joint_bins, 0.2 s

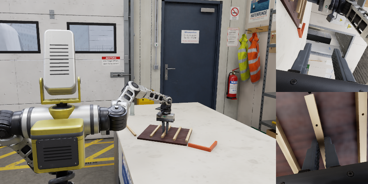R joints 107 18 120 61 -124 -70 -36, 435 -578 794, 0 1 -100, 52 85 0, 11. L joints 29 -12 -51 93 -112 42 48, 340 -283 899, 0 -100 0, 0 0 100, 40. Torso joints 267. Base. Camera -881 -129 1301, 96 -20 -17, -20 -98 0

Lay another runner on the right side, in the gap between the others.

128 131 133 126 123 131 131 0 128 128 128 128 128 128 128 93 128 128 128 128
